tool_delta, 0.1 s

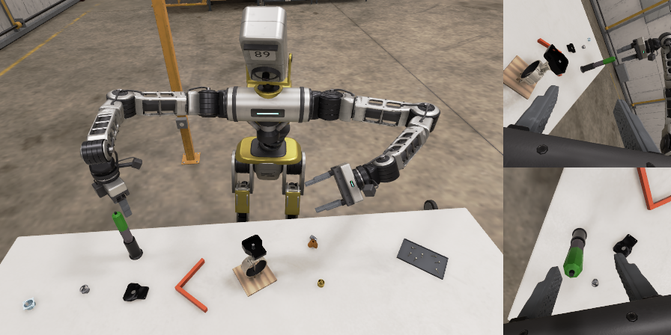R -415 672 610, 0 100 0, 69 0 -72, 67. L 162 625 589, -93 35 -14, -36 -74 56, 70. Base. Camera 944, -2 65 76, 100 3 0

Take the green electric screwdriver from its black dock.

R483478503501499511500 L500500500500500500501
